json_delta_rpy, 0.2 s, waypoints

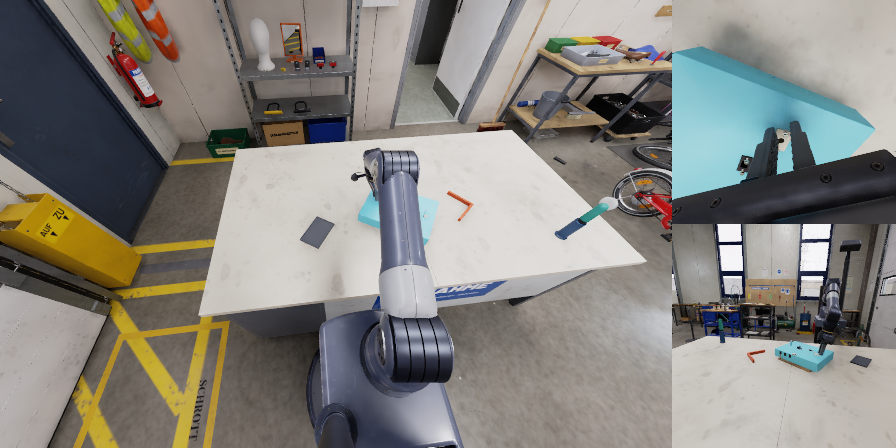R 700 -111 84, 2 -20 -98, 99 15 -1, 17. Base. Head -6 54. Camera 15 146 842, 58 -6 -81, -10 -99 0

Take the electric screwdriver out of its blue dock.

{"arm": {"position": {"x": -3.7, "y": -6.3, "z": 21.2}, "rotation": {"roll": 0.5, "pitch": 0.0, "yaw": -0.5}, "grip": 0.21}}
